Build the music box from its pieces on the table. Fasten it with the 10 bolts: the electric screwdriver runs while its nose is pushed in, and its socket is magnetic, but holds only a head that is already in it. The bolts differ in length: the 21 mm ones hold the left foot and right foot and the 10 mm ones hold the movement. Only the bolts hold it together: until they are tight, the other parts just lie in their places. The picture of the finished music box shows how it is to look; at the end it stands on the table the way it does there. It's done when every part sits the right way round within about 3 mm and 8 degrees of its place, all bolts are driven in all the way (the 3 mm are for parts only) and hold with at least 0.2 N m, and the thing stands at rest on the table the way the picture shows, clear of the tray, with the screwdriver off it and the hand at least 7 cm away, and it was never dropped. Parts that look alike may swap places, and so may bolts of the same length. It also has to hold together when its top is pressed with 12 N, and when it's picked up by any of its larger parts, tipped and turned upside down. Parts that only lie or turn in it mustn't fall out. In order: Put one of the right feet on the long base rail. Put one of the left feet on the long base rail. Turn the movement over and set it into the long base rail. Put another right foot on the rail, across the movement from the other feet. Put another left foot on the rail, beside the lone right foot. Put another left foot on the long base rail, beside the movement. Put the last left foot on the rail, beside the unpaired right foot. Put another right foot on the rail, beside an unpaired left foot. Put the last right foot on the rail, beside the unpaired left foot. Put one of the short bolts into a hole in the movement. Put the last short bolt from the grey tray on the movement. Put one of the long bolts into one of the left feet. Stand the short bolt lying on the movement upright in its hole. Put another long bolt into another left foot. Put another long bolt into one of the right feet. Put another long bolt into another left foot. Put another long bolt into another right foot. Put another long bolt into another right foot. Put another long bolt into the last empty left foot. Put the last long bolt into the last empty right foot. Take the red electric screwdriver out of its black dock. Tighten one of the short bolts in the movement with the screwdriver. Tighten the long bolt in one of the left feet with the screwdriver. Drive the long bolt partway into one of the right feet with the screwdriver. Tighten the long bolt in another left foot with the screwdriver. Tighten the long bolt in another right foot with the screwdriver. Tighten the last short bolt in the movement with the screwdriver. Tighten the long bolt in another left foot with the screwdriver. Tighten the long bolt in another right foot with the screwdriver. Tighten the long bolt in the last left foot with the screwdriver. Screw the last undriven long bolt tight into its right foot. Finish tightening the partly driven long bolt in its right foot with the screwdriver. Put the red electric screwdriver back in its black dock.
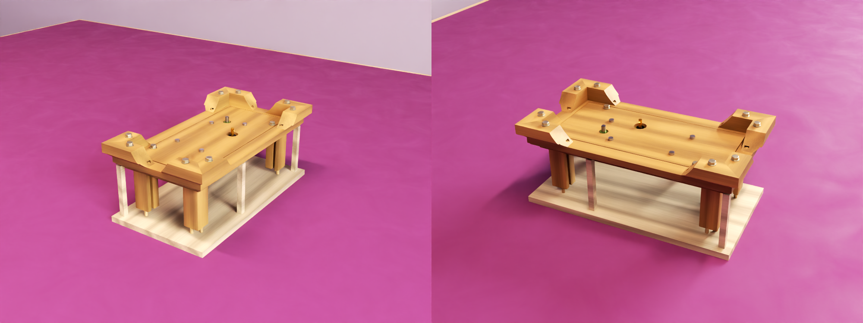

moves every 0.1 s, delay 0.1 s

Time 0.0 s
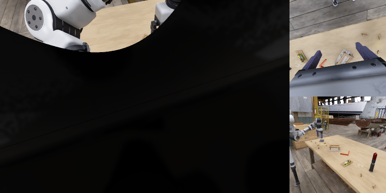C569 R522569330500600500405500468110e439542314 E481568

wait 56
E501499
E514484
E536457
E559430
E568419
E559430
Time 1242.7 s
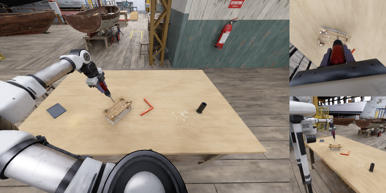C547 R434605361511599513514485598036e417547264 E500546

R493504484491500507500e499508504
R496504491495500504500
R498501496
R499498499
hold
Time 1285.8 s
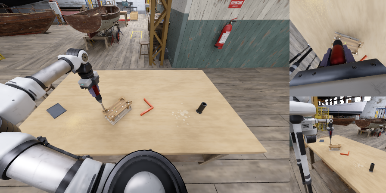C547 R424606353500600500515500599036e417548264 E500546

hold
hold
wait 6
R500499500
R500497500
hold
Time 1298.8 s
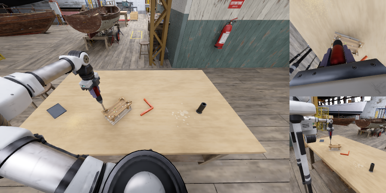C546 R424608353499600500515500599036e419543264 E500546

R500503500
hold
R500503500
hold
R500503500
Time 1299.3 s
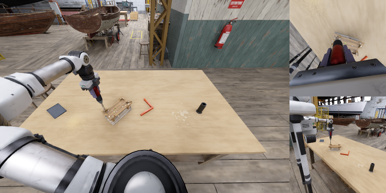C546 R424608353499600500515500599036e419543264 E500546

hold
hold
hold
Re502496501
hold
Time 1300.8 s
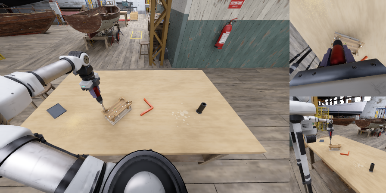C546 R424609353499600500515500599036e419542264 E500546

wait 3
R500502500
R500503500
hold
R500503500
R500504500
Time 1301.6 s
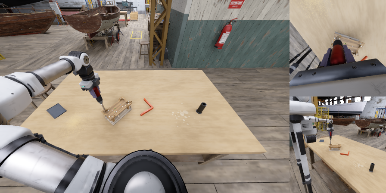C546 R424609353500600500515500599036e419542264 E500546

hold
hold
hold
R500503500
R500504500
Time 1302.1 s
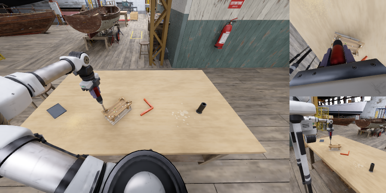C546 R424609353500600500515500599036e419542264 E500546

hold
hold
hold
R500504500
hold
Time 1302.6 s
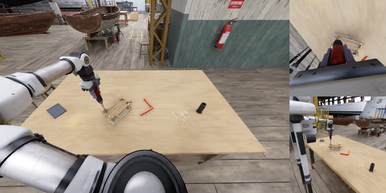C546 R424610354500600500515500599036e419542264 E500546

hold
hold
R500504500
hold
hold
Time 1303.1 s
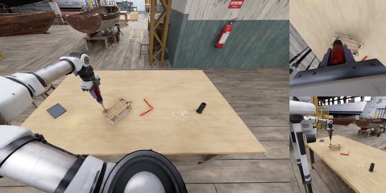C546 R424610354499600500515500599036e419542264 E500546

hold
hold
hold
hold
hold
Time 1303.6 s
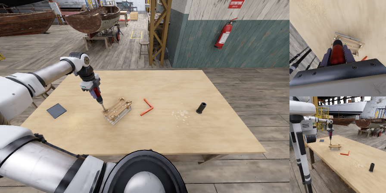C546 R424610354499600500515500599036e419542264 E500546

hold
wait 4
R500502500
R500500500
R501498502498500500500
R503499506495500501500
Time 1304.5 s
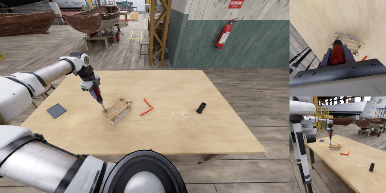C546 R424609354500600500515500599036e420542265 E500546

R505501509493500503500
R506502511492500504500
R505502511492500503500
R505503511492500503500
R506503511491500503500
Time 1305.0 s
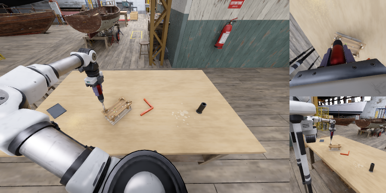C547 R426609358494599488515513598036e424541276 E500546

R506503512491500504500
R506504511491500504500
R505504511491500504500
R505505511492500503500
R505505511492500503500
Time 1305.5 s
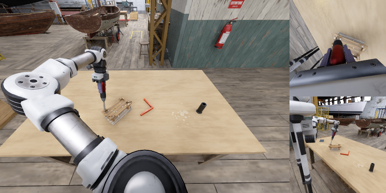C547 R429611364487595472513530595036e431544291 E500546

R505504509492500503500
R504500507494500502500
R502496504497500501500
hold
hold
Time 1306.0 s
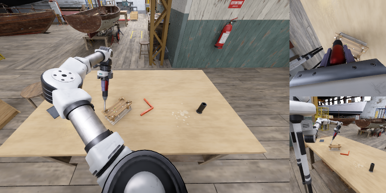C547 R432611369482590461512542590036e438548302 E500546

hold
hold
hold
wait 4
R500495498501500500500
R498486493505500498500
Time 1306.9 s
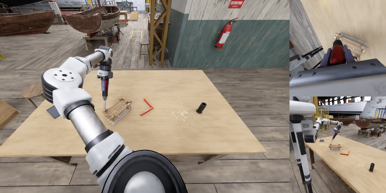C547 R432611369482590461512541590036e438548302 E500546

R496478486510499495500
R493476476514499493500e472481449
R492480469516500492500e465493438
R491486466517500492500e462508432
R491493468515500493500e466520438
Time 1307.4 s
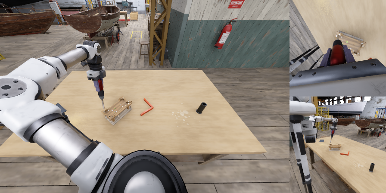C547 R429601358492598483514518597036e427541282 E500546

R492501474512500494500e475523451
R495505483508500496500
R498503493
hold
hold
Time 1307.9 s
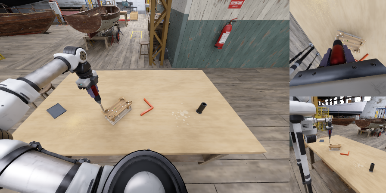C547 R426602348499600499515501599036e416549259 E500546

R500499500500500499500
hold
hold
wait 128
R500499500
R498502500
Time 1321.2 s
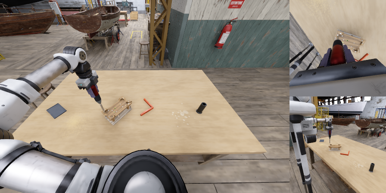C547 R426602348500600499515501599036e416549259 E500546

R497506500
R498506500
R499505499
R500504499
R500503500
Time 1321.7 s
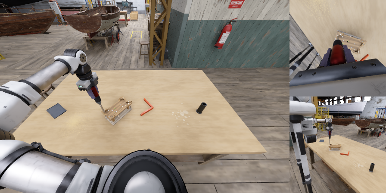C547 R425605348500600499515501599036e415550259 E500546

R500502500
R500501500
hold
R500500500
R500500500
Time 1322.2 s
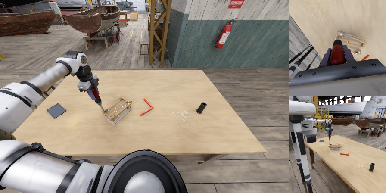C547 R425607348500600499515501599036e415551259 E500546

R500501500
hold
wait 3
Re503489499
hold
hold
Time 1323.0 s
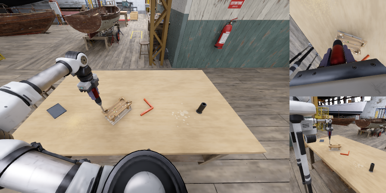C547 R425607349500600499515501599036e415550259 E500546

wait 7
R500500500
R500498500
hold
hold
R501499500
hold
R501500500
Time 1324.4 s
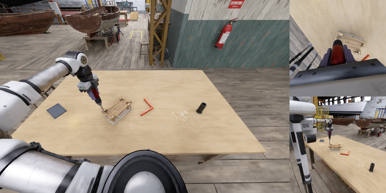C547 R425607348500600499515501599036e416549259 E500546

hold
hold
R500501500
hold
R500500500
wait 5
Re504491499
hold
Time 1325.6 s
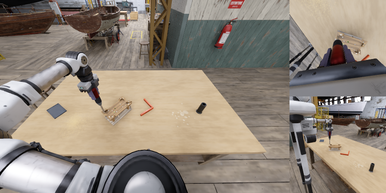C547 R425607348500600499515501599036e416549259 E500546

hold
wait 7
R500499500
R500498500
R500499500
hold
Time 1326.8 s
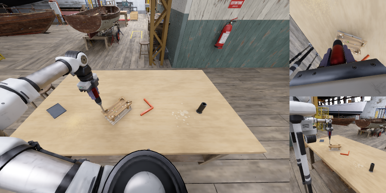C547 R425607348500600499515501599036e417546259 E500546

R500500500
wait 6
R500501500
hold
hold
hold
hold
Re503491500
hold
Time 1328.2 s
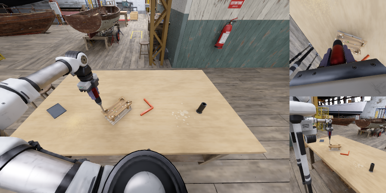C546 R425607349500600499515501599036e417546259 E500546

hold
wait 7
R500501500
R500502500
hold
R500502500
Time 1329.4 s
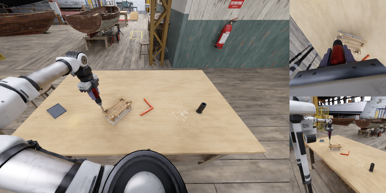C546 R425607349500600499515501599036e417544259 E500546

R500503500
hold
hold
hold
R500502500
R500503500
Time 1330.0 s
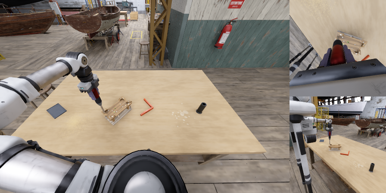C546 R425608349500600499515501599036e417544259 E500546

hold
hold
hold
R500503500
hold
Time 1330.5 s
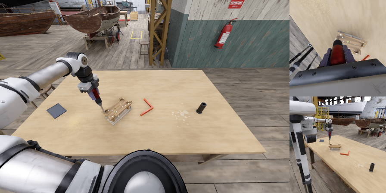C546 R425608349500600499515501599036e417544259 E500546

hold
hold
hold
R500503500
hold
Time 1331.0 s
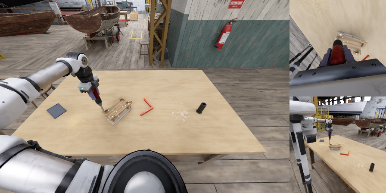C546 R425608349500600499515501599036e417544259 E500546

hold
hold
Re502496500
hold
hold
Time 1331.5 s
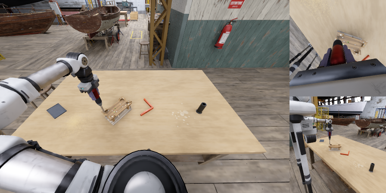C546 R425608349500600499515501599036e418543259 E500546

hold
hold
hold
hold
hold
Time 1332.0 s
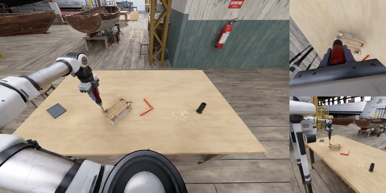C546 R425608349500600499515501599036e418543259 E500546

hold
hold
hold
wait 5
R500503500
R500504500
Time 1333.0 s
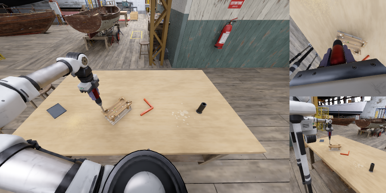C546 R425608349500600499515501599036e418543259 E500546

R500504500
hold
R500504500
hold
R500504500
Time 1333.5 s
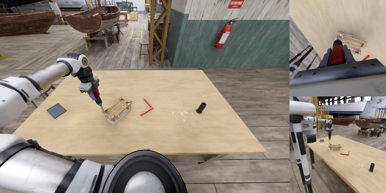C546 R425609349500600499515501599036e418543260 E500546

hold
R500504500
hold
R500504500
hold
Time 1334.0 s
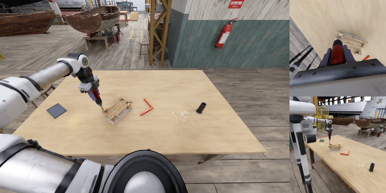C546 R425609349500600499515501599036e418543260 E500546

R500504500
hold
R500505500
hold
hold
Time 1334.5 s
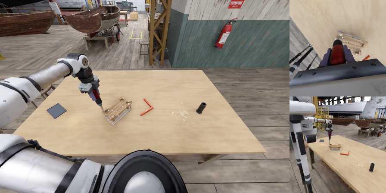C546 R425609349500600499515501599036e418543260 E500546

hold
hold
hold
hold
R500504500
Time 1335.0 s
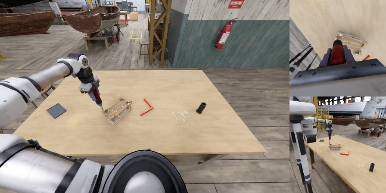C546 R425610349500600499515501599036e418544260 E500546

hold
hold
R500505500
hold
R500504500
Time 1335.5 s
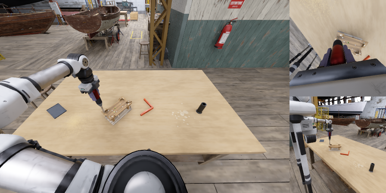C546 R425610349500600499515501599036e418544260 E500546

hold
hold
hold
R500504500
hold
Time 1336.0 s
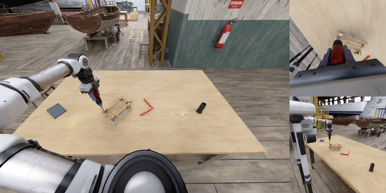C546 R425610349500600499515501599036e418544260 E500546

hold
hold
hold
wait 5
R500501500
R500498499
